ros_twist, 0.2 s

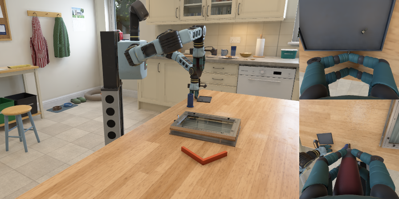R 448 -124 277, 11 23 -97, -36 -90 -26, 8, tips 19 -12 129, 19 12 129, -19 12 129, -19 -12 129. L 470 162 -6, 0 0 -100, -31 -95 0, 0, tips 19 4 108, 19 -5 109, -19 -5 109, -19 5 109. Base. Camera 198 -1501 485, -4 96 -28, 100 3 -1

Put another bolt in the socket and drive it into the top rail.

right_twist: {linear: {x: 0.000, y: 0.000, z: 0.000}, angular: {x: 0.00, y: 0.00, z: 0.00}}
right_gripper: {position: 0.000}
right_thumb: {thumb_x: 0.000, thumb_y: 0.000, thumb_z: 0.000}
right_index: {index_x: 0.000, index_y: 0.000, index_z: 0.000}
right_middle: {middle_x: 0.000, middle_y: 0.000, middle_z: 0.000}
right_ring: {ring_x: 0.000, ring_y: 0.000, ring_z: 0.000}
left_twist: {linear: {x: 0.005, y: -0.002, z: -0.001}, angular: {x: 0.00, y: 0.00, z: 0.00}}
left_gripper: {position: 0.000}
left_thumb: {thumb_x: 0.000, thumb_y: 0.000, thumb_z: 0.000}
left_index: {index_x: 0.000, index_y: 0.000, index_z: 0.000}
left_middle: {middle_x: 0.000, middle_y: 0.000, middle_z: 0.000}
left_ring: {ring_x: 0.000, ring_y: 0.000, ring_z: 0.000}
cmd_vel: {linear: {x: 0.000, y: 0.000}, angular: {z: 0.00}}
